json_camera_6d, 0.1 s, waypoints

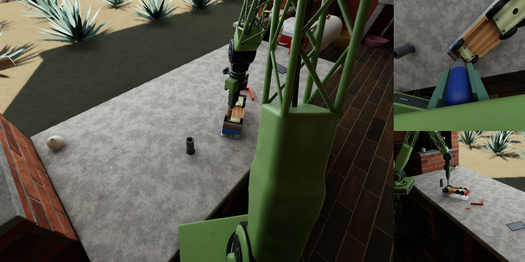R 173 -135 837, 1 70 71, 70 -51 50, 32. Base. Head -8 48. Camera 739, 0 -67 -74
{"arm": {"position": [0.173, -0.135, 0.837], "rotation": [-0.711, -0.496, 0.498, 0.703, -0.509, 0.497], "gripper": 0.032}, "base": [0.000, 0.000, 0.000], "head": [-0.138, 0.838]}

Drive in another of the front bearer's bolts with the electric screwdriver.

{"arm": {"position": [0.174, -0.136, 0.838], "rotation": [-0.711, -0.492, 0.503, 0.703, -0.525, 0.480], "gripper": 0.000}, "base": [0.000, 0.000, 0.000], "head": [-0.120, 0.839]}
